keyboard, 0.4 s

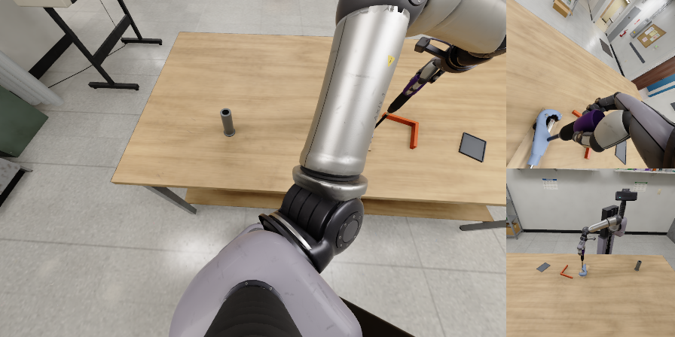R 462 339 427, -8 100 2, 62 3 78, 26, tips 13 17 105, 20 55 105, 5 58 105, -8 36 47. Base. Head -40 64. Camera 559, 0 90 44, 100 0 0

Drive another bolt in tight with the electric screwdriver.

> x15
